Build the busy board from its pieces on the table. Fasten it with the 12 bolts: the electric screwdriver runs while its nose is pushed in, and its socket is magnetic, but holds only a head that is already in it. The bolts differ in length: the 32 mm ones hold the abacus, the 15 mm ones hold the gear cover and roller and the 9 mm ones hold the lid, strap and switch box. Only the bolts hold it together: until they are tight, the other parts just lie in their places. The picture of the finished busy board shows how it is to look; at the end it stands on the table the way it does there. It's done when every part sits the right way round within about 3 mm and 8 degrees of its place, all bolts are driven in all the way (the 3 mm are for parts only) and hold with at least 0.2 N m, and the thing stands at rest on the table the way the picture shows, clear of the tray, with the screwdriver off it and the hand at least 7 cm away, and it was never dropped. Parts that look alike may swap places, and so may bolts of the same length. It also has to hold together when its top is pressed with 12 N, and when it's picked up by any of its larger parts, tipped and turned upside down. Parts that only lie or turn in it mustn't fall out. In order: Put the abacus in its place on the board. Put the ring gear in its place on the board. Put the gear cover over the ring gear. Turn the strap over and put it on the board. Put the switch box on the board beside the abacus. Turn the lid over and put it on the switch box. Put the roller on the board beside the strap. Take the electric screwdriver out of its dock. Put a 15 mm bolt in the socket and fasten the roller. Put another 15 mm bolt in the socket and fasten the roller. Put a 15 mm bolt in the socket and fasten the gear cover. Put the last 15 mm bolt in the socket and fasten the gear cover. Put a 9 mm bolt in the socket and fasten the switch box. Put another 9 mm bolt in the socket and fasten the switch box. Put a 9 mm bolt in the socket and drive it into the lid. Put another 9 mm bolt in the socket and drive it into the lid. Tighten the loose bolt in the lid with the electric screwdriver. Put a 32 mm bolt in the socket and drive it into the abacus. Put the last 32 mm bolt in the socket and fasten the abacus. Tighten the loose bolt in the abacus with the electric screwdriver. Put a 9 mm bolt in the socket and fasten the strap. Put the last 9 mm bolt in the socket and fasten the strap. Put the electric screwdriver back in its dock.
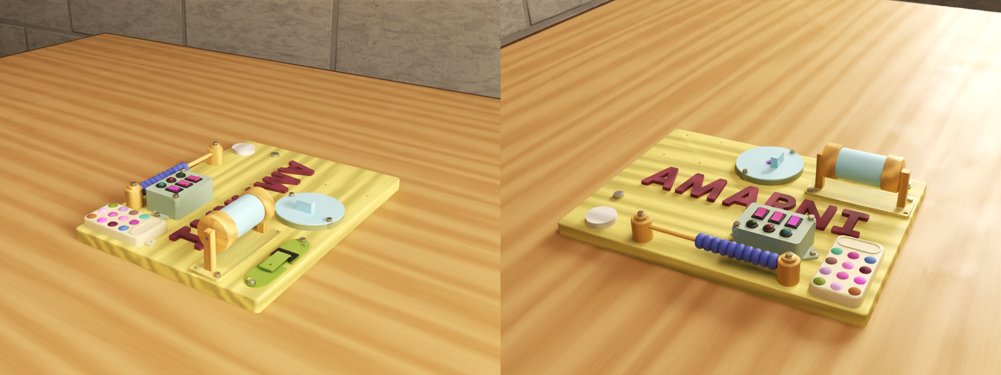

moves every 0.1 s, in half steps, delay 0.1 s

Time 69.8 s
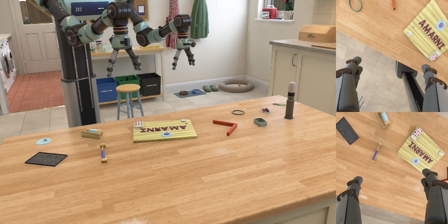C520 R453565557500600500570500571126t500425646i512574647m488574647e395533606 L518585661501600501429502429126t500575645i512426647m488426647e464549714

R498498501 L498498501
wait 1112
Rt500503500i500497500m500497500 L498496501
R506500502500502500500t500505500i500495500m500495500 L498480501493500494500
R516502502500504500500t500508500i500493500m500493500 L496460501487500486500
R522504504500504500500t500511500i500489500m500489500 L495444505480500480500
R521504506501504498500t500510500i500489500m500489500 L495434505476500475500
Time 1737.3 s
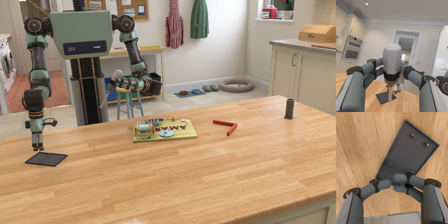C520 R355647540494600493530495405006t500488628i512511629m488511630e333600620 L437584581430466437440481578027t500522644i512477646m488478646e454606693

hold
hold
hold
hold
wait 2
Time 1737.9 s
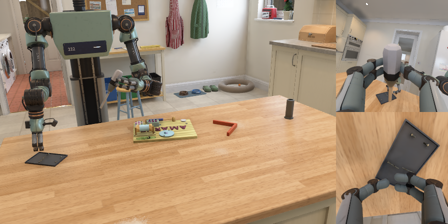C520 R355647540494600493530495405009t500486629i512513630m488512630e333600620 L437584581430466437440481578027t500522644i512477646m488478646e454606693

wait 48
R499500502t500501500
R505508503i500499500m500499500
R512518507t500502500i500498500m500498500
R516524509t500502499i500499500
R519526507t500505498i500497499m500497499
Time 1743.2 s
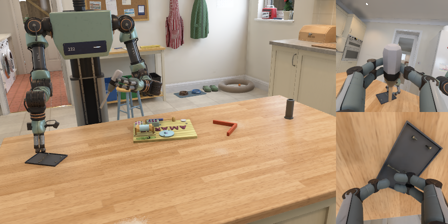C520 R357650541494600493530495405007t500488629i512512630m488511630e334600621 L437584581430466437440481578027t500522644i512477646m488478646e454606693

R511524505t500507496i500495497m500495497
R503518503t500505497i500496498m500496498
R499508502t500497502i500501501m500502501
hold
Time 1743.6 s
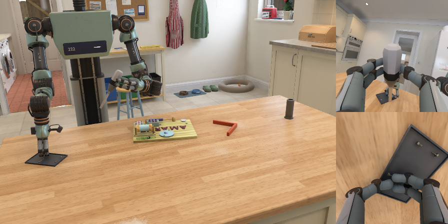C520 R359655541494600493530495405000t500494626i512508628m488507628e336600622 L437584581430466437440481578027t500522644i512477646m488478646e454606693

R499498502m500503502
Ri500501501
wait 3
R499498502
R499500502
R499504502
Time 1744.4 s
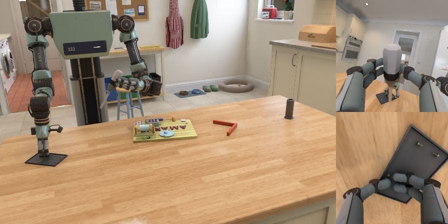C520 R359655541494600493530495405005t500489629i512510630m488510630e336600622 L437584581430466437440481578027t500522644i512477646m488478646e454606693

R499504502
R499504502
R499498502
Rt500499501
hold
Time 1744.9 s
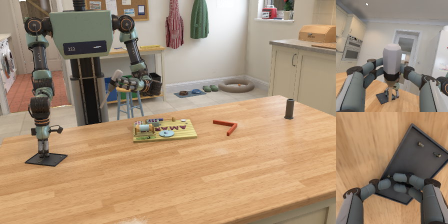C520 R359656541494600493530495405005t500489629i512510630m488510630e336600622 L437584581430466437440481578027t500522644i512477646m488478646e454606693

hold
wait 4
Rt500505500i500495500m500495500
R498502501
Ri500495500m500495500
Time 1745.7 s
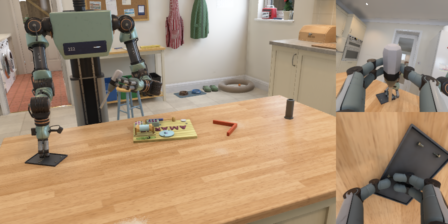C520 R359656541494600493530495405003t500489629i512510630m488510631e336600622 L437584581430466437440481578027t500522644i512477646m488478646e454606693

R499502502t500499500i500499500m500499500
Rt500502499i500498499m500498499
Rt500504498i500497498m500497498
R499500502
